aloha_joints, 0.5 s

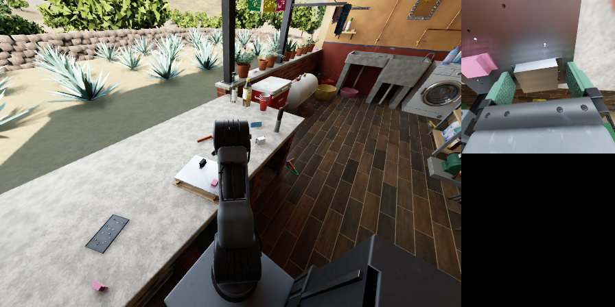R joints 47 39 101 0 39 -61, 383 -341 57, 0 0 -100, 25 -97 0, 91. Torso joints 458. Base. Head -50 42. Camera -6 102 733, 48 -57 -67, -77 -64 0
[0.813, 0.686, 1.763, 0.001, 0.687, -1.067, 0.97, 0.458, 0.000, 0.000, 0.000, -0.874, 0.733]

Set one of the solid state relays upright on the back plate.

[0.813, 0.643, 1.768, 0.001, 0.726, -1.067, 0.97, 0.458, 0.000, 0.000, 0.000, -0.872, 0.734]
